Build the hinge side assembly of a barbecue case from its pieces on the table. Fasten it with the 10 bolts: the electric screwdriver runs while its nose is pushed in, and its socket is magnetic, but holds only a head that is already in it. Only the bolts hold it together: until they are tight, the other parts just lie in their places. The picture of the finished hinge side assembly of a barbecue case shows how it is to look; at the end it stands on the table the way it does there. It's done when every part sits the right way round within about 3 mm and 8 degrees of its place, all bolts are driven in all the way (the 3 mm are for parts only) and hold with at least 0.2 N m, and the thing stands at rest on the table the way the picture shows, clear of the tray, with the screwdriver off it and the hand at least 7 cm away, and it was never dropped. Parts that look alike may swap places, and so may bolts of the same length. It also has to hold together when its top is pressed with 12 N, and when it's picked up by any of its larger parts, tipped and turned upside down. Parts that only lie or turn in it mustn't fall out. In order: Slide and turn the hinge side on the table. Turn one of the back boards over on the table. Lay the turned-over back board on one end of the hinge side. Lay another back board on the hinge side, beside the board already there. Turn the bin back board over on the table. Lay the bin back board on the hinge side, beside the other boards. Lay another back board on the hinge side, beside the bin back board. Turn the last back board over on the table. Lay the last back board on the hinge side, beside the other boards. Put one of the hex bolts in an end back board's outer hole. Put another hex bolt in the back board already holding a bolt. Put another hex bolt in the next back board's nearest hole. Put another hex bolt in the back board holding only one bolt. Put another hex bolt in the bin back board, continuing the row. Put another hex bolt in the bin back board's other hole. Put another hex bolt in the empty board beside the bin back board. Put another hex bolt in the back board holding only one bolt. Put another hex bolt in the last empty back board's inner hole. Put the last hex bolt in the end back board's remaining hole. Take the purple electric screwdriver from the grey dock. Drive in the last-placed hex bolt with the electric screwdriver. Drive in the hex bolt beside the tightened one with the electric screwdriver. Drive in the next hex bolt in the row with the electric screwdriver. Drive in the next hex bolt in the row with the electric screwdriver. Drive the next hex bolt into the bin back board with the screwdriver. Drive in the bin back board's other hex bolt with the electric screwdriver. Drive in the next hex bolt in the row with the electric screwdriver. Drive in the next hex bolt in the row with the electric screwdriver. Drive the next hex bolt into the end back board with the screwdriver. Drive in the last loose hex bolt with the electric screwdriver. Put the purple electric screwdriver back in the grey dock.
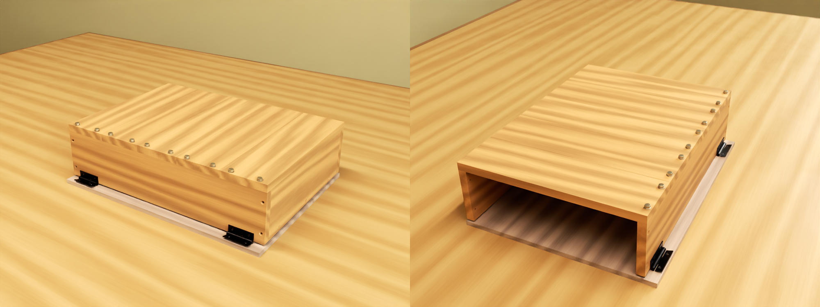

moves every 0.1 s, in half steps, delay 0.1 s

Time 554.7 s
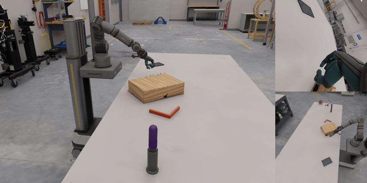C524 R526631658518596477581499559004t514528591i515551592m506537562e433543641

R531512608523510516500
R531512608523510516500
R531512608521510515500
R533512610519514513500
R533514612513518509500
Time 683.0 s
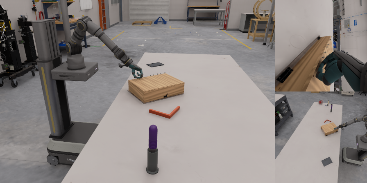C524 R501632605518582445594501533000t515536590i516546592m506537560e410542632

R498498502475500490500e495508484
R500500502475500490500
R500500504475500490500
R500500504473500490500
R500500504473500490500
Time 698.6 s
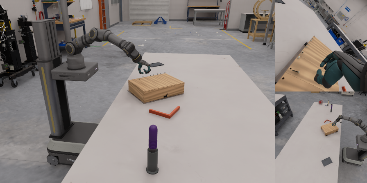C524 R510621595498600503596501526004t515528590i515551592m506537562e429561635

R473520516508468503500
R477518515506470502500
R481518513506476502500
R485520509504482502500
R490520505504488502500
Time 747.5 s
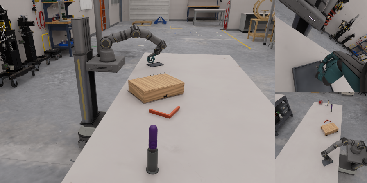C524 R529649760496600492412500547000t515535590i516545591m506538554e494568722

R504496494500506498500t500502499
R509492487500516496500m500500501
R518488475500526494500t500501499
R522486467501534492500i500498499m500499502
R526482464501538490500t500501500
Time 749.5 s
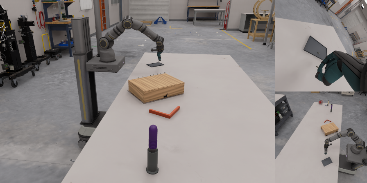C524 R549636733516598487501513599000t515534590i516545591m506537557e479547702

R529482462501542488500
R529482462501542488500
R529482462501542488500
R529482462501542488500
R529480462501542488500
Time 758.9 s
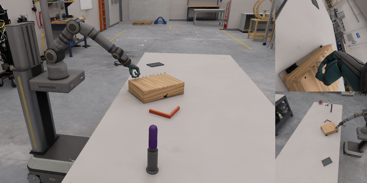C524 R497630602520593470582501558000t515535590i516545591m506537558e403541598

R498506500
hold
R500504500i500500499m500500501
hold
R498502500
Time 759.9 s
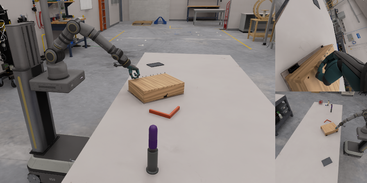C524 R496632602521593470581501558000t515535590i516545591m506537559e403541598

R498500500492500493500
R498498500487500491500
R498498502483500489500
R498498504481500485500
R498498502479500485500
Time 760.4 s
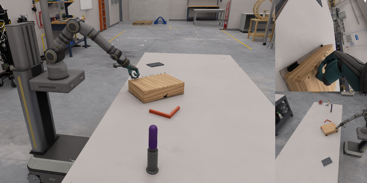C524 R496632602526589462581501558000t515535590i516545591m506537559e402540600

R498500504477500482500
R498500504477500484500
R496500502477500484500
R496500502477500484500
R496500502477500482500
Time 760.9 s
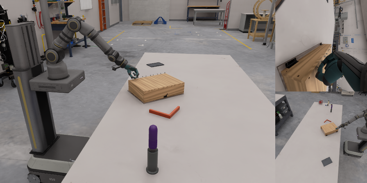C524 R496631602537577447581501558000t515535590i516545592m506537559e402539605

R498500502479500483500
R498500502479500483500
R498502502477502484500
R498502502477502484500
R498502502477500484500
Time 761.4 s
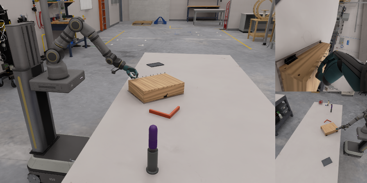C524 R496631602546561435582500558000t515535590i516545592m506537559e403540609

R498500502477500482500
R498500502479500485500
R498502502479500485500
R498502502481500487500
R498502502483500487500
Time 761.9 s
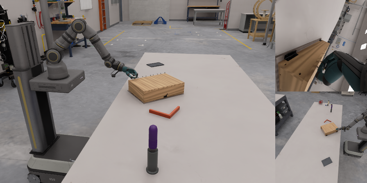C524 R495631603552543426582500558000t515535590i516545591m506537559e406543613

R498502500487500491500
R498502500490500493500
R500500500494500496500
hold
R500500498
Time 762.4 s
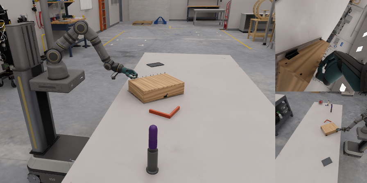C524 R495631603554533423582500558000t515535590i516545591m506537559e408545616

hold
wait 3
Rm500500501
Rt500499500i500501500
Rt500497500i500502500m500500502
Ri500503500m500500502
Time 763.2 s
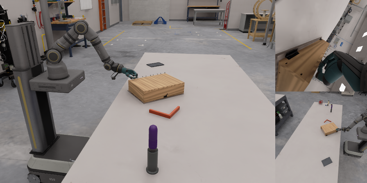C524 R495631603554533423582500558000t515535590i516545591m506536560e408545616

Rt500497500
hold
Rt499496500i499504500
Rt499496500
hold
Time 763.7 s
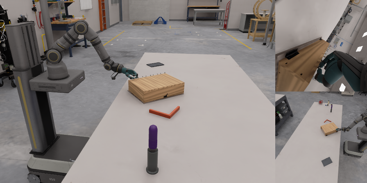C524 R495631603554533423582500558000t515530590i515549591m506536562e408545616

Rt500498500
R498498500502500502500
R493494508510500507500
R491488513517500511500
R493484510525500518500
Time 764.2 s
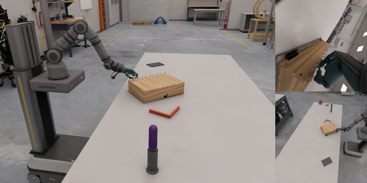C524 R494631604554537424582500558004t514528590i515551591m506536562e407545616

R498484502529500522500
R502484496533500524500
R504484494533500524500
R504482494533500524500
R504484496533500522500
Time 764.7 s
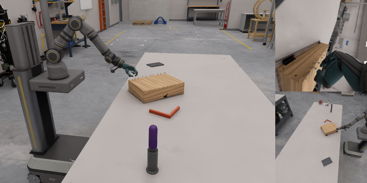C524 R494628605545561435582501558004t515528590i515551591m506536562e401539612

R504484496531500520500
R502488496525500518500
R502492496515500511500
hold
hold
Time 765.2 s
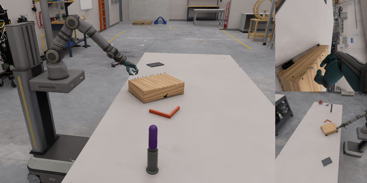C524 R494626605536578449582500558004t515528590i515551591m506536562e398536608

hold
hold
hold
hold
hold
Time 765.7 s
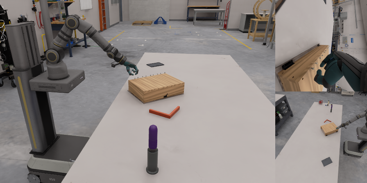C524 R494626605536578449582500558004t515528590i515551591m506536562e398536608

hold
hold
hold
hold
hold
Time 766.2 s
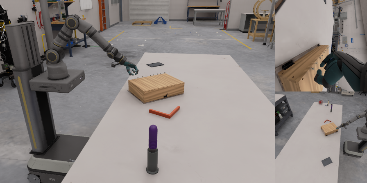C524 R494626605536578449582500558004t515528590i515551591m506536562e398536608

hold
hold
hold
hold
hold
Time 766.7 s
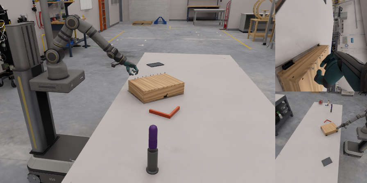C524 R494626605536578449582500558004t515528590i515551591m506536562e398536608

hold
hold
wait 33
R500500502502500502500
R497502510510502507500
R495504520517504511500
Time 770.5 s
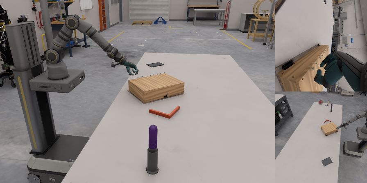C524 R494626605536578449582500558004t515528590i515551591m506536562e398536608

R492506530527504518500
R490506537533506520500
R489506539535506522500
R489508541537508522500
R489508539537508522500e509508513
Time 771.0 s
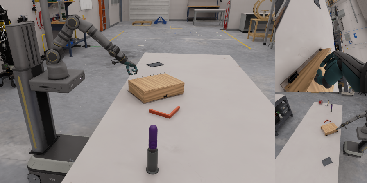C524 R492628612524590465584499555004t515528590i515551591m506536562e398536610

R489510539537508522500
R487510543537508522500
R487512543535512522500
R485512547529520516500
R485514549521530509500
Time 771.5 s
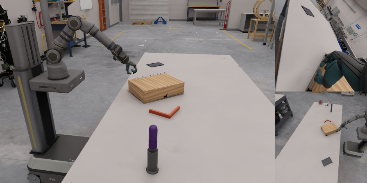C524 R489630623505599491588500548004t515528590i515551591m506536562e401538612

R485512549514538503500
R485512547508542501500
R485512545504542498500
R485512545502544498500
R487512545500544498500
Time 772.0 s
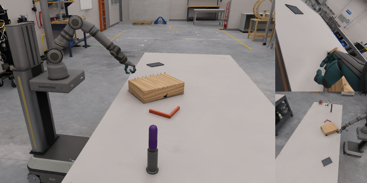C524 R486633634501600502598499522004t515528590i515551591m506536562e399538620

R487512545500544496500
R487510545500544496500
R485510545502544496500
R485508547502542496500
R487508547500542496500
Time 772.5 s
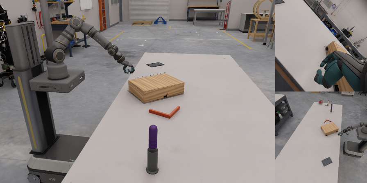C524 R483636645503600502599497487004t515528590i515551591m506536562e391545647

R487508545500544496500
R487510547500544496500
R485510545502544496500
R485510545502544496500
R485510545502544496500
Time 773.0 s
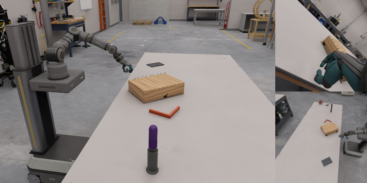C524 R480638656507600501589495455004t515528590i515551591m506536562e378566668

R487512545502544496500
R487514545502544496500
R487512543502542498500e503560508
R487510539502538498500
R488510535502534498500
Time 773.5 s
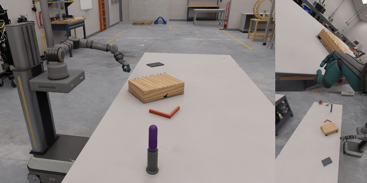C524 R478641666510600500569493428004t515528590i515551591m506536562e375583673

R490510529502530498500
R492506524502524498500
hold
R498500504500506500500
hold
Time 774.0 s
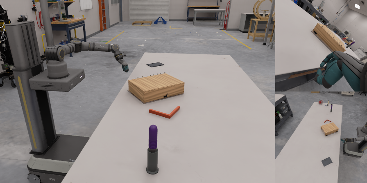C524 R476643673511599499552493415004t515528590i515551591m506536562e378588673

hold
hold
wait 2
B502504500
B506511500
B512520500
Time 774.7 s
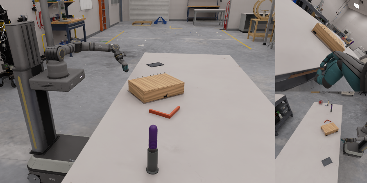C524 R476642673511599499551493414004t515528590i515551591m506536562e379588673

B516529500
B520536500
B524543500
B528549500
B531554500
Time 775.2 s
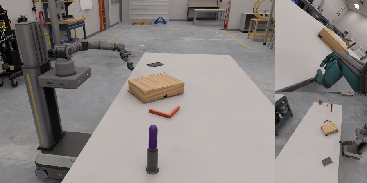C524 R487642687511599499551493414004t515528590i515551591m506536562e390588687

B533558500
B534561500
B535563500
B535563500
B535562500
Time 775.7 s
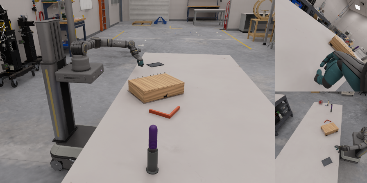C524 R509642714511599499551493414004t515528590i515551591m506536562e412588714

B534561500
B533558500
B530553500
B527548500
B523542500
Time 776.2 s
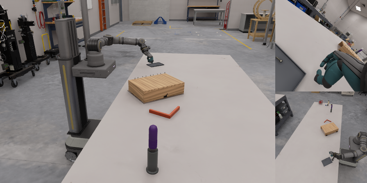C524 R531643741511599499551493414004t515528590i515551591m506536562e434588741

B520535500
B516527500
B511518500
B505510500
hold
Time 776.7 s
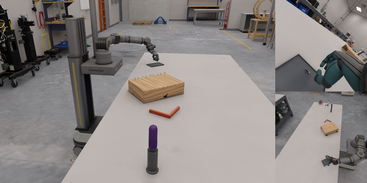C524 R544643756511599499551493414004t515528590i515551591m506536562e447588756

hold
hold
hold
hold
hold
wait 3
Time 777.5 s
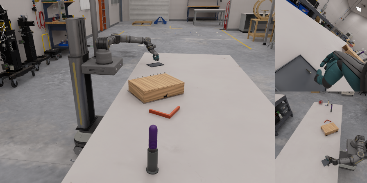C524 R544642757511599499551493414004t515528590i515551591m506536562e447588757

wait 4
R500506498
R500518498
R500528498
R502530498
R502524498502500502500
hold
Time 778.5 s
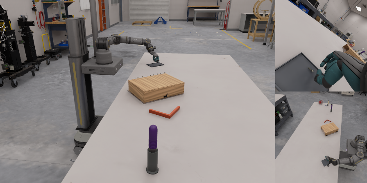C524 R544647757511599499551493414004t515528590i515551591m506536562e448590756

hold
hold
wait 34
R504504500496500498500t500502500i500499500
R512514505492500493500t501504499i501497499m500500499
R518522505488500493500t501507497i501494497m500500497
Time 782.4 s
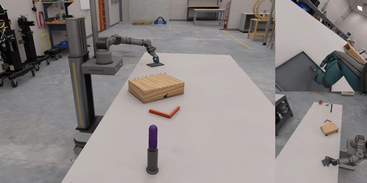C524 R544648757511599499551494414003t515528590i515551591m506536562e448591756

R514526503
R508520501496500498500t500498501i500501501m500500501
R502510500498500498500t499496502
R500502500
hold
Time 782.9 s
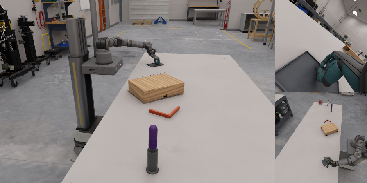C524 R547653758514599493551487415000t515531589i516548591m506536561e451595755

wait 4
R500500498
hold
R500502498
hold
hold
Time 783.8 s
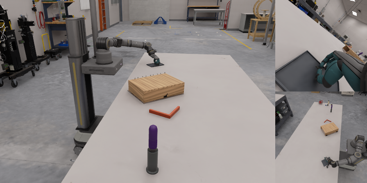C524 R547653758514599493551486415001t514529590i516549591m506537562e451596755

R500502498t500502500i499499500
Rt500504499i500497499m500500499
Rm500500497
Rt501503499i501497499
R500500498t500499501i500501501m500500502
R500502498t500498501m500500502
